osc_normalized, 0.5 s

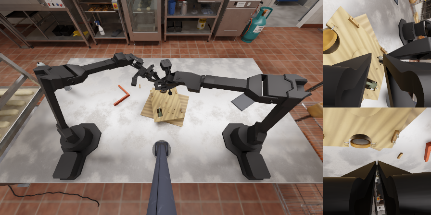R 341 -8 912, 49 30 -82, -39 91 10, 2. L 367 15 922, -29 -77 -57, -58 -33 74, 15. Head 0 60. Camera -93 0 1412, 50 0 -87, 0 -100 0

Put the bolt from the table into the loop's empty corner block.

[0.000, 0.000, 0.000, 0.000, 0.000, 0.000, 1.00, -0.028, -0.037, -0.012, -0.010, -0.014, -0.001, 0.54, 0.000, 0.000]
